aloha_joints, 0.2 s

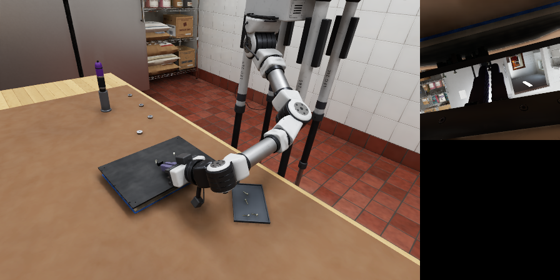R joints -69 63 84 69 50 83 94, 770 118 49, 10 -92 -38, 99 10 4, 6. Torso joints 615. Base. Camera 1101 641 529, -59 -61 -52, -74 67 6
[-1.204, 1.099, 1.458, 1.206, 0.873, 1.447, 1.632, 0.06, 0.615, 0.000, 0.000, 0.000]

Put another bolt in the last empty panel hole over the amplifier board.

[-1.203, 1.096, 1.459, 1.201, 0.875, 1.448, 1.637, 0.03, 0.615, 0.000, 0.000, 0.000]
